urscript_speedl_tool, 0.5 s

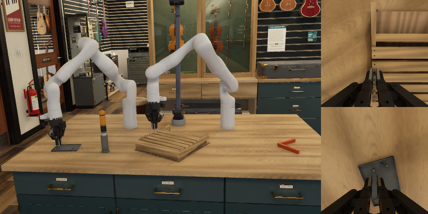R -608 583 1618, 0 100 0, 32 0 95, 10. L -56 527 1684, 0 100 0, 79 0 -62, 6. Camera 633, -1 24 97, 100 4 0

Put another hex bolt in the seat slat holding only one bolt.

speedl(in_tool([-0.003, -0.001, 0.021, 0.00, 0.00, 0.00]), a=5) # right
rq_move(225) # right
speedl(in_tool([-0.003, 0.000, 0.012, 0.04, -0.01, 0.00]), a=5) # left
rq_move(245) # left
